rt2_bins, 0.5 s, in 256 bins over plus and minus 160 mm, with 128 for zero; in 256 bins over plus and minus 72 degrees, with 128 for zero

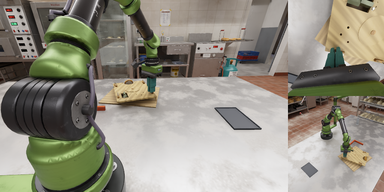R 443 -176 60, 0 0 -100, 78 63 0, 6. Camera -174 -122 314, 90 -2 -43, -3 -100 -1

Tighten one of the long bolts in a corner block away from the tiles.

0 131 129 128 128 128 55 238
